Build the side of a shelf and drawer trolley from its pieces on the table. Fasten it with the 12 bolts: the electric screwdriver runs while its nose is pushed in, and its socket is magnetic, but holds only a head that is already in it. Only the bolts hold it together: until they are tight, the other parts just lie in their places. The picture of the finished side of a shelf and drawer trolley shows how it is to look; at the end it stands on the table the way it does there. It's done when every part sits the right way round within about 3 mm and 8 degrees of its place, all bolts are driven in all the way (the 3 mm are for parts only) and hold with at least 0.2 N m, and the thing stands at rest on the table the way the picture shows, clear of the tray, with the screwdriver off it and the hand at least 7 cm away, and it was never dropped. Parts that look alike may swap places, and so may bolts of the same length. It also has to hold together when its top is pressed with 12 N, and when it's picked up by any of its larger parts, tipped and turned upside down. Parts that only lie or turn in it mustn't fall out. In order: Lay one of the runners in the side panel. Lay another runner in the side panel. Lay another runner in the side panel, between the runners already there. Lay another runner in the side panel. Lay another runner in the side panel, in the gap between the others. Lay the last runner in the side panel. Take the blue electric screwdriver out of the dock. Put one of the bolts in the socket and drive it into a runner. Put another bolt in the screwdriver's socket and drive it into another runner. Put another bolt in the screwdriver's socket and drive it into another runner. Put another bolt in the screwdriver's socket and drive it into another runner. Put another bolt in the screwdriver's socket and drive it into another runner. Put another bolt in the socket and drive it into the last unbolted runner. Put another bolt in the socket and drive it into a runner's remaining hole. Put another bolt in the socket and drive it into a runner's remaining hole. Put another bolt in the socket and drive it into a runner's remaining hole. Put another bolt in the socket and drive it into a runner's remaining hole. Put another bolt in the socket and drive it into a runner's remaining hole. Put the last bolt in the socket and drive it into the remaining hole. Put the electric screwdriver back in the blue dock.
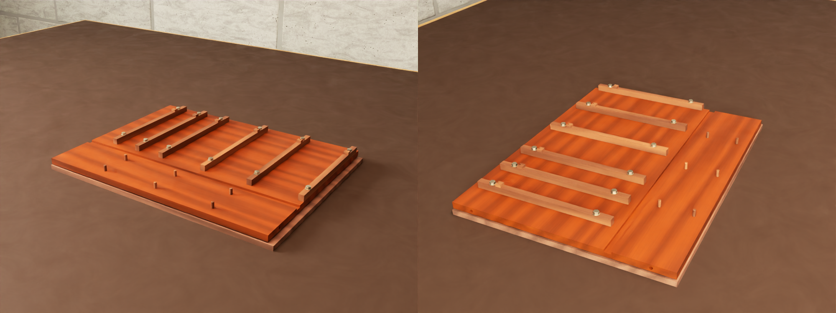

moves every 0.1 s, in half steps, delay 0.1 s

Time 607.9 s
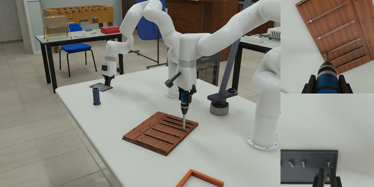C523 R440662688483597481575500433010e516540647 L549625533499600500452499588037e649531510

hold
L504512499
hold
hold
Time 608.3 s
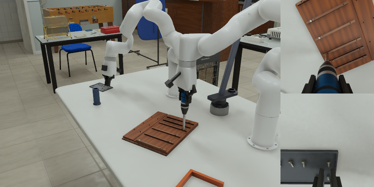C523 R440662688483597481575500433010e516540647 L549625533499600500452499588037e649531510

L504512499
hold
hold
hold
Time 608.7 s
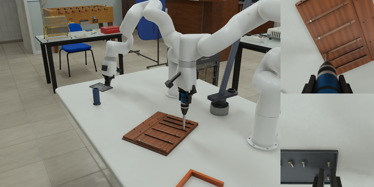C523 R440662688483597481575500433010e516540647 L548625533499600500452499588037e648531510

L504512499
hold
L504512499
hold
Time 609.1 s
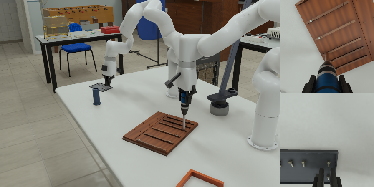C523 R440662688483597481575500433010e516540647 L548626533499600500452499588037e648531510

hold
L504512499
hold
hold
